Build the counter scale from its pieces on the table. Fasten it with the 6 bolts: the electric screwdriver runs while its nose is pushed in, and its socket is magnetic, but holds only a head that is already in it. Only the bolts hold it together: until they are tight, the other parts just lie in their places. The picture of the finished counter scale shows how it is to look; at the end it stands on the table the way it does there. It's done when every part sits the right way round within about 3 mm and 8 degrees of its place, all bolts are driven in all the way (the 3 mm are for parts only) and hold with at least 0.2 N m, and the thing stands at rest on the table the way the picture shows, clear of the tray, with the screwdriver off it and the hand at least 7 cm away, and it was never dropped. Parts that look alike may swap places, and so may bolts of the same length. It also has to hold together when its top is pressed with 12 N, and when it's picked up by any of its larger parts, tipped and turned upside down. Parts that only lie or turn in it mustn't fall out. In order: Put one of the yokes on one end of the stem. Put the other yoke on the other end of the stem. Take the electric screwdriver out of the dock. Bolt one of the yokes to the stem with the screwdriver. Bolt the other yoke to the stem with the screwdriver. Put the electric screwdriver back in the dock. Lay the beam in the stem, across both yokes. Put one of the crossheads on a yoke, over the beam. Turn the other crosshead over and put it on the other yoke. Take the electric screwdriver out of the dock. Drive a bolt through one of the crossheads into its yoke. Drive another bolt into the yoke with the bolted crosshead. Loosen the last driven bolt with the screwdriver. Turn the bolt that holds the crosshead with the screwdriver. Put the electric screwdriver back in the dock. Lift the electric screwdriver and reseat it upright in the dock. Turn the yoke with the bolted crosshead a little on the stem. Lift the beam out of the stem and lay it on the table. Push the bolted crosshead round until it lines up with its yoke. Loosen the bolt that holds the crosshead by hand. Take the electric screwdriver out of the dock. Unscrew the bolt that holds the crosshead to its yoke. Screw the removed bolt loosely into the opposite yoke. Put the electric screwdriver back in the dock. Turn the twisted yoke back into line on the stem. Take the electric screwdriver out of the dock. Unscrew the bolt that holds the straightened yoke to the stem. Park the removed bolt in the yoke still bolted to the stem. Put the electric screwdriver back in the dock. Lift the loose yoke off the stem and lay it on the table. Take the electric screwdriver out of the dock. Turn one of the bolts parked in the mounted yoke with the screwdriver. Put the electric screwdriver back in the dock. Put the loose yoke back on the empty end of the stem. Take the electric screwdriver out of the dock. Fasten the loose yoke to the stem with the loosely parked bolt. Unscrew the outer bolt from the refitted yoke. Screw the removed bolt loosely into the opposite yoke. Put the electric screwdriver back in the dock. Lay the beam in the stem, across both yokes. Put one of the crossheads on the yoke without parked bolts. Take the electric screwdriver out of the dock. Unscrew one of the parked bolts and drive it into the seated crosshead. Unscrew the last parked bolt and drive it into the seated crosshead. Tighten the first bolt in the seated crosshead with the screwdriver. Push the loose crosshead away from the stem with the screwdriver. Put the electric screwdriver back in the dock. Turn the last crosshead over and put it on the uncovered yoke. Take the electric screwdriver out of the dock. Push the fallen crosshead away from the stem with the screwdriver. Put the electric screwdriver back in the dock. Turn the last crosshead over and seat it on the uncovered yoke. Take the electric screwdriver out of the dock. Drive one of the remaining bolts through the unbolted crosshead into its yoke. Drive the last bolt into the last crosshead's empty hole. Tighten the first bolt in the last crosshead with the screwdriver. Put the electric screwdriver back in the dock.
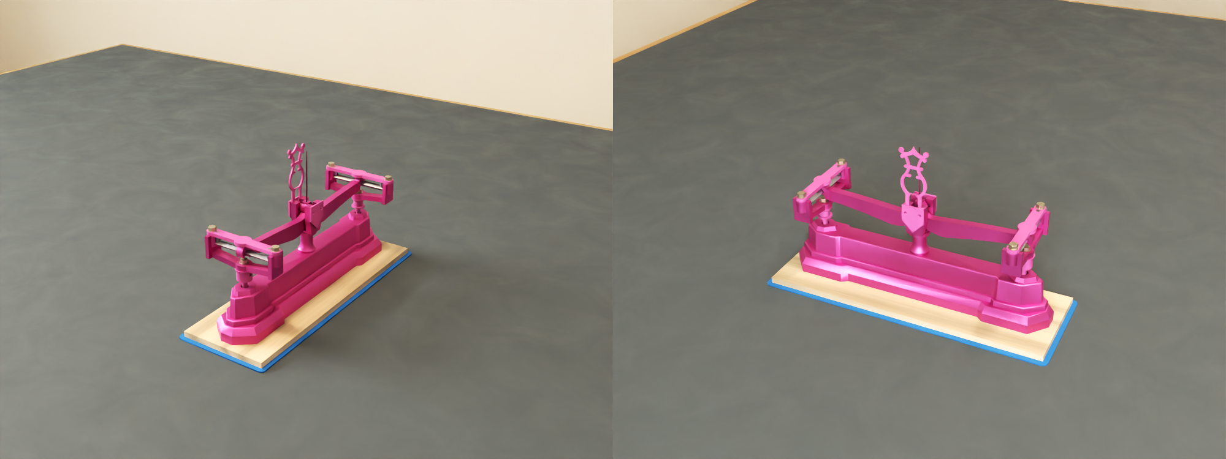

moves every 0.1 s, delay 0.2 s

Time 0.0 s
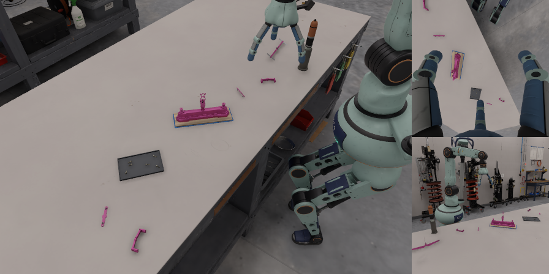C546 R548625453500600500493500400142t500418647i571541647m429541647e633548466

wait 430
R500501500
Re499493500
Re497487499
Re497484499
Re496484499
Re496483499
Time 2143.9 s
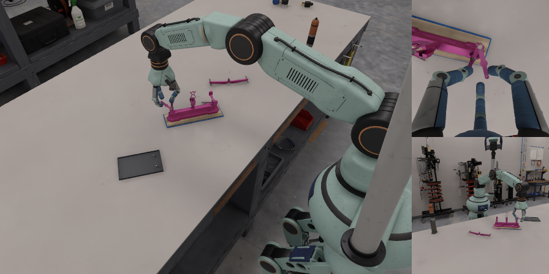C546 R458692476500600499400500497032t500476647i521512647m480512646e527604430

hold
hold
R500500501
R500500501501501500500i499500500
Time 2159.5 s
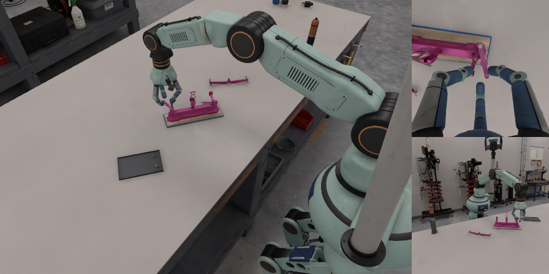C546 R459692477500600500400500509032t500476647i521512647m480512646e527603430

Ri498498499
hold
R500500500500501500500
hold
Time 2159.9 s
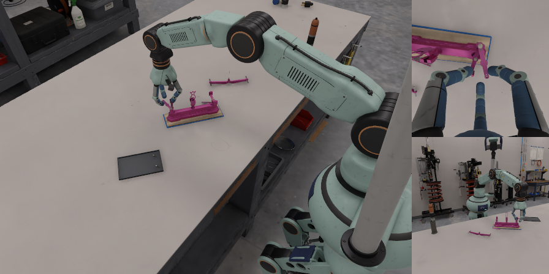C546 R459692477500600500400500509032t500476646i521512647m480512646e527603430

R501500500500501500500
R501500500500501500500
Rt500500501i499499499
hold
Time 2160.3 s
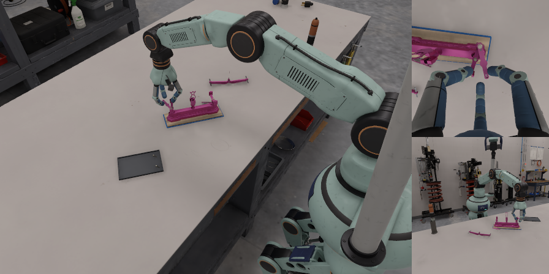C546 R460692477500600500401500511031t500476646i520512646m480512646e527603430

hold
Ri499499500
hold
hold
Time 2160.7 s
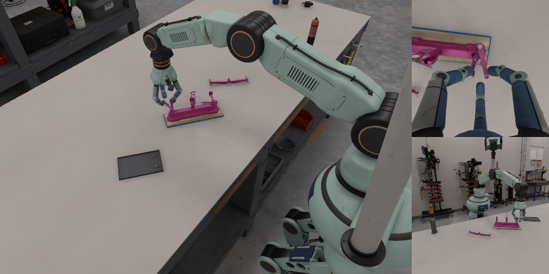C546 R460692477500600500401500511032t500476647i521512646m480512646e527603430

hold
hold
hold
hold
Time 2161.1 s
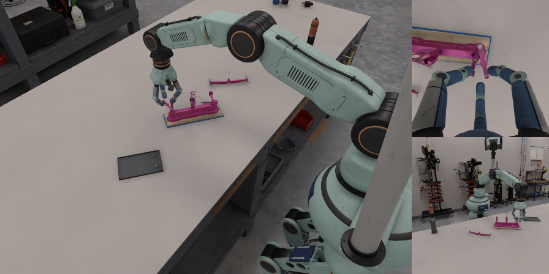C546 R460692477500600500401500511032t500476647i521512646m480512646e527603430

hold
hold
hold
hold
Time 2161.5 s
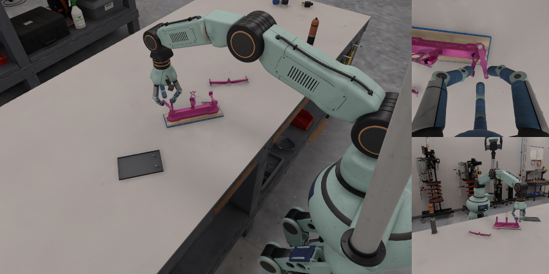C546 R460692477500600500401500511032t500476647i520512646m480512646e527603430

hold
hold
hold
Ri500500501
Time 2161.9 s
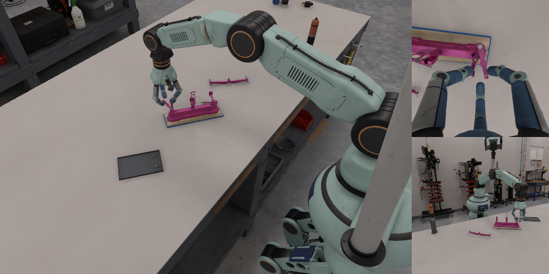C546 R460692477500600500401500511032t500476647i520512646m480512646e527603430

hold
hold
R500500501500501500500i500500499
Ri500500499
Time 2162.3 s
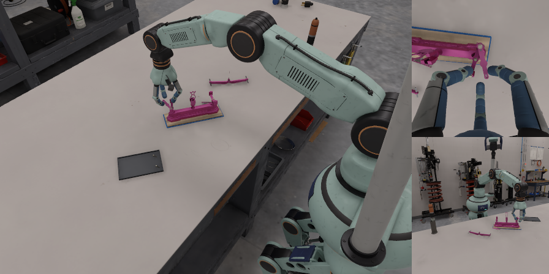C546 R460692477500600500401500511032t500476647i521512647m480512646e527603430

R500500500500501500500
R501500500
R501500500500501500500
hold
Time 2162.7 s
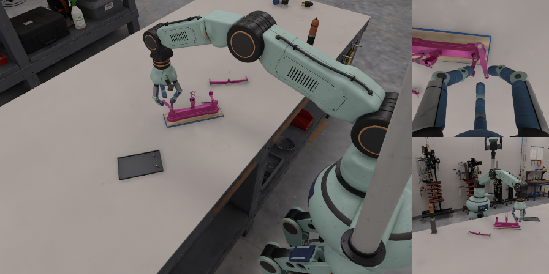C546 R460692477500600500401500513032t500476647i521512647m480512646e528603430

hold
hold
hold
Ri499499500
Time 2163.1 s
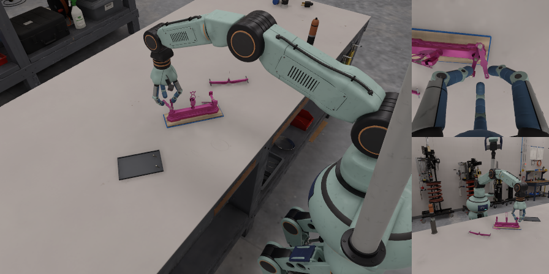C546 R460692477500600500401500513032t500476647i521512647m480512646e528602430

hold
hold
hold
hold
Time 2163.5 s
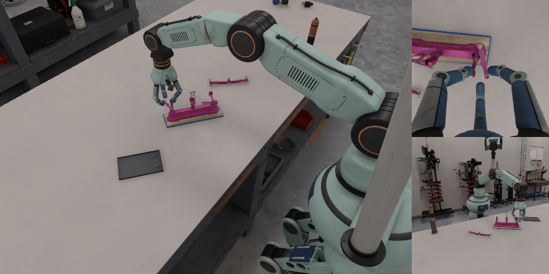C546 R460692477500600500401500513032t500476647i521512647m480512646e528602430

Ri499499500
hold
hold
hold
